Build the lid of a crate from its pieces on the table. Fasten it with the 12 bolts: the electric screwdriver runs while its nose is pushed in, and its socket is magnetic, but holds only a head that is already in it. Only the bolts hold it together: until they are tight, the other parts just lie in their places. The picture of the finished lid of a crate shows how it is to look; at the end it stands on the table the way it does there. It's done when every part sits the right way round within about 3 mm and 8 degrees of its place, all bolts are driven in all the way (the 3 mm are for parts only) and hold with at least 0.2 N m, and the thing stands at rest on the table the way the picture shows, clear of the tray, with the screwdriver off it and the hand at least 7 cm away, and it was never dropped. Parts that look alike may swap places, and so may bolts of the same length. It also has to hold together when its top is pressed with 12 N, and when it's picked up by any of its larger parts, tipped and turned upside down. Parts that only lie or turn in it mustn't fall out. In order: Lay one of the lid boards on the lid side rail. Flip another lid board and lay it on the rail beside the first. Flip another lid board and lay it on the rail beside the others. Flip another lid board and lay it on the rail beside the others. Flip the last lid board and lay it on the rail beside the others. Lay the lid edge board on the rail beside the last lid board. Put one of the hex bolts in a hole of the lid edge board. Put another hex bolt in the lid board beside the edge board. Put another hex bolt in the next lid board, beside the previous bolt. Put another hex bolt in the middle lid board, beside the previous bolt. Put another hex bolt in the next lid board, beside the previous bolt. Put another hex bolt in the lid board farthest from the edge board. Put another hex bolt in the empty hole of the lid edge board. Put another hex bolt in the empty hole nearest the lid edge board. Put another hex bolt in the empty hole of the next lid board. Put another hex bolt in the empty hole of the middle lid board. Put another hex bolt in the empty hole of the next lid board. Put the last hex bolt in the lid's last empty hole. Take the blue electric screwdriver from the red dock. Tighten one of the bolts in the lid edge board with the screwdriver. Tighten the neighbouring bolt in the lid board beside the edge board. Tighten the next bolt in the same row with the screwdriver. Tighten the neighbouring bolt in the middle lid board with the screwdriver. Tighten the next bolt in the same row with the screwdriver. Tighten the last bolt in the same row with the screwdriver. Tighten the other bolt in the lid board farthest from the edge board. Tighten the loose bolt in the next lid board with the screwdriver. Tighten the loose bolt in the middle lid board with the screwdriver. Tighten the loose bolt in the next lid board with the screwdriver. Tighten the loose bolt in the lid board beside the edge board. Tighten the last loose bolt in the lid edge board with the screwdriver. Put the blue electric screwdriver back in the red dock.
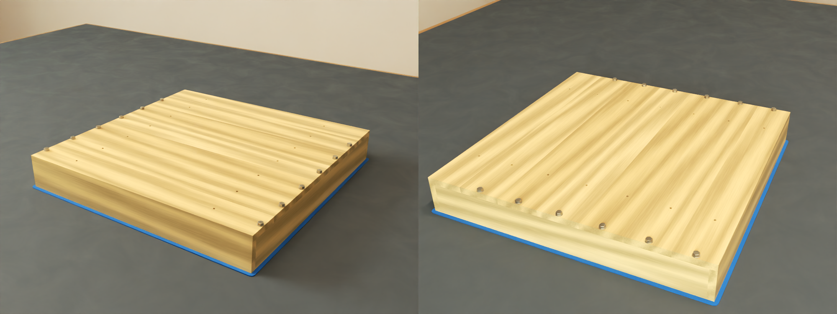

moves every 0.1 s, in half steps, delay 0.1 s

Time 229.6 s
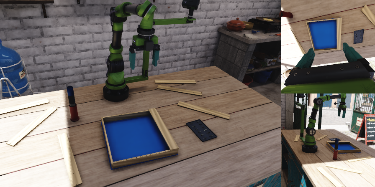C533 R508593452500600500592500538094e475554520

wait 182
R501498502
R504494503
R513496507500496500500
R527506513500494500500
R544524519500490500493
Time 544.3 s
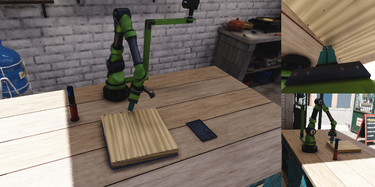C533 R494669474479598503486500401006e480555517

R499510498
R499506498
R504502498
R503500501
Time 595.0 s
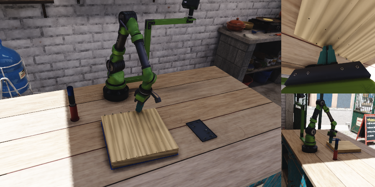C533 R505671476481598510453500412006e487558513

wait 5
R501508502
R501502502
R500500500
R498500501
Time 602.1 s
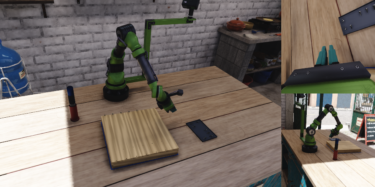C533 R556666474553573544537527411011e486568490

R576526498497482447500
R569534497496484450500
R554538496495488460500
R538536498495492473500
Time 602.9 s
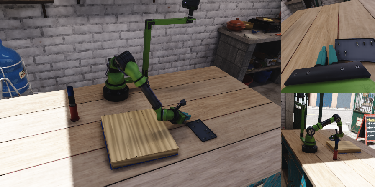C533 R576676473573544552558501419011e487593468

hold
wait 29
R502500499
R512500498
R527500495
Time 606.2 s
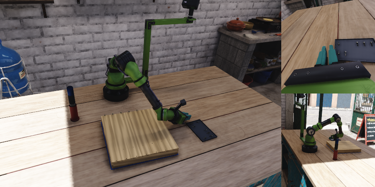C533 R576676473573545552558500419011e487593468

R544498490500498500500
R555498489
R549502490500498500500
R538506491
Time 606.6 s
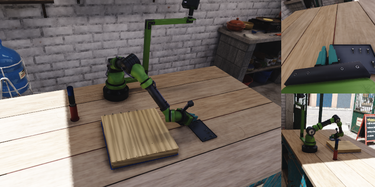C533 R586676471572544553559500419011e493597468

R520512496
R506514499
R502514499
R502510499
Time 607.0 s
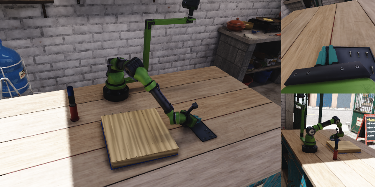C533 R590678470572545553559500420011e497601468

R503504496
R503502494
R503500494
R503500494
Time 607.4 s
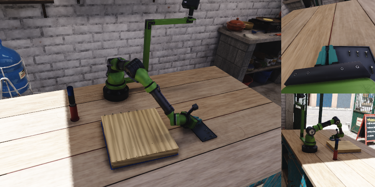C533 R590679469572545553559500419011e498602467

R503498496
R499494498
R493490495
R482488487
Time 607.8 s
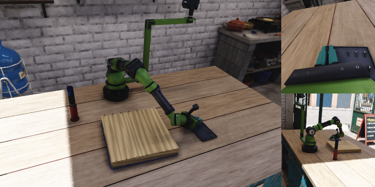C533 R590679468572545553559500419011e498602467

R465492478
R454496470
R460498472e471500488
R471500479
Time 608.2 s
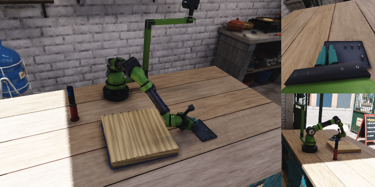C533 R583677463572545553559500419011e494600466

R485500490
hold
R500500500
hold
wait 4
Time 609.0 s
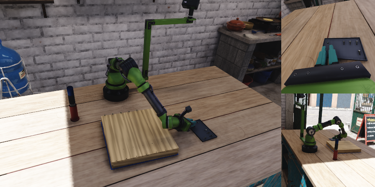C533 R580677461572545553559500419011e491601465

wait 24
R505500504
R516500512500498500500
R530500522
R542502532500498500500
R544504536500498500500
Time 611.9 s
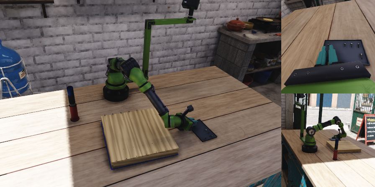C533 R583677464572544554560500420011e493601466

R534510525500498500500
R519514515
R507514505
R503510501
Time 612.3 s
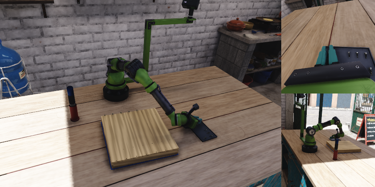C533 R591679469571545555561500421011e498603467

R500508500
hold
hold
R499502498
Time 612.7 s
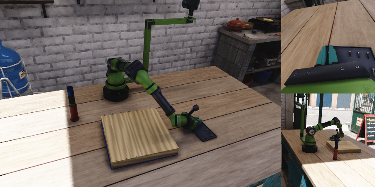C533 R591681469571544555561500421011e499604467

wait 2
R498502501500500500489
hold
R500502500
hold
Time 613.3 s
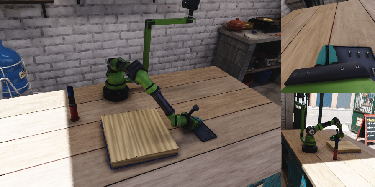C533 R591681469571544555561500421011e499604467

hold
hold
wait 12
R498496501499500503500
R496488502
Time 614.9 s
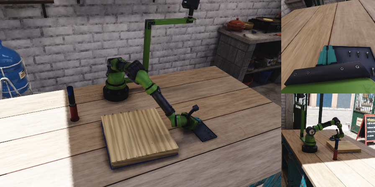C533 R591681469571544555561500421006e499604467

R486472503498500508500
R471456504497502515500
R449450511494502528500
R431450514491504539500
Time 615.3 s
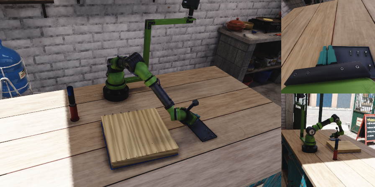C533 R586674470567552553560504420006e497596470

R415460516488506545500
R405474517487506548500
R398486518484508551500
R393492516481510553500
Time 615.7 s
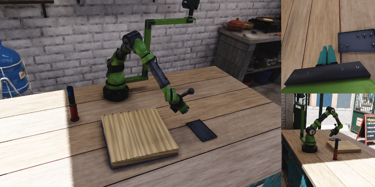C533 R567666473548576544552515416006e494575485

R391496513478512552500
R390500511477512551500
R389500509474514550500
R387500506473514548500
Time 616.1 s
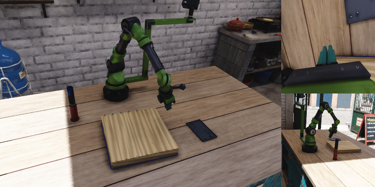C533 R543665476519595526537517409006e491563503

R392502505472514545500
R399504511470514541500
R419504514473512535500
R440506516478510527500
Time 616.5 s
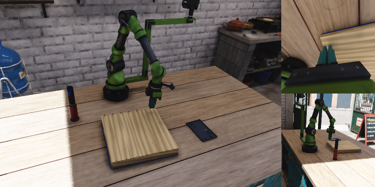C533 R521666478490599504523507403006e487557516

R464508513486506516500
R483508507493502508500
R495504503
hold
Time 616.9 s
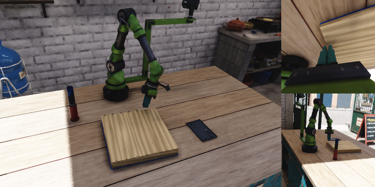C533 R514667480480598496519500402006e485556520

hold
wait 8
R503504501
R510508502
R513512502
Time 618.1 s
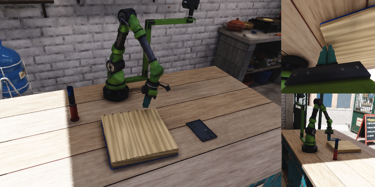C533 R515668480480598496519500402006e486556520

R510514502
R505514502
R500512500
R500508500
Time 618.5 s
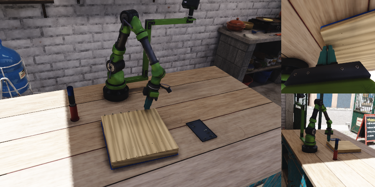C533 R517671481480598496519500402006e489557518

R504504498
R503502501
R499502503
hold
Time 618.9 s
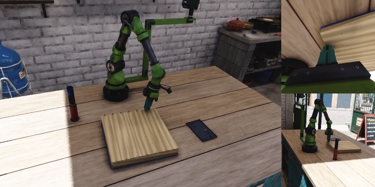C533 R517671481480598496519500402006e489557518

R499504498
R500504500
R501504502
R499504503
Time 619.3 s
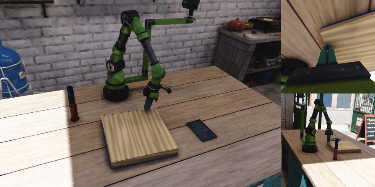C533 R517671481479598496519500402006e490557518

R496504502
R498508501
R498510501
R500512500
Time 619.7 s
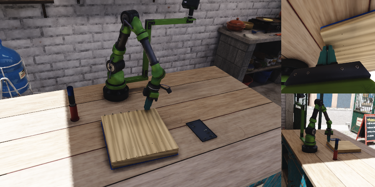C533 R517671481479598496519500402006e489557518

hold
hold
hold
hold
